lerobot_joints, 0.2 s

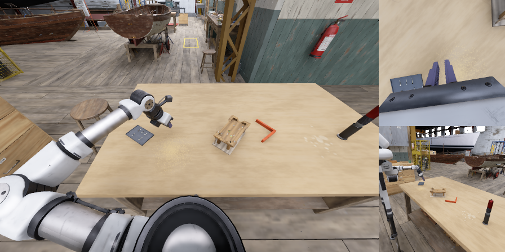R joints -83 92 83 120 85 69 -5, 704 108 130, 35 -25 -90, -54 -84 2, 15. Torso joints 559. Base. Head 0 46. Camera 250 0 591, 69 0 -72, 0 -100 0
{"j1.pos": -83.1, "j2.pos": 92.4, "j3.pos": 83.3, "j4.pos": 119.8, "j5.pos": 85.2, "j6.pos": 69.1, "j7.pos": -4.6, "grip.pos": 14, "t1.pos": 558.8, "forward.pos": 0.0, "left.pos": 0.0, "turn_left.pos": 0.0, "pan.pos": -0.1, "tilt.pos": 46.1}

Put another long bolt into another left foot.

{"j1.pos": -89.2, "j2.pos": 86.1, "j3.pos": 83.8, "j4.pos": 116.8, "j5.pos": 85.9, "j6.pos": 64.5, "j7.pos": 6.7, "grip.pos": 14, "t1.pos": 558.8, "forward.pos": 0.0, "left.pos": 0.0, "turn_left.pos": 0.0, "pan.pos": -0.1, "tilt.pos": 46.1}
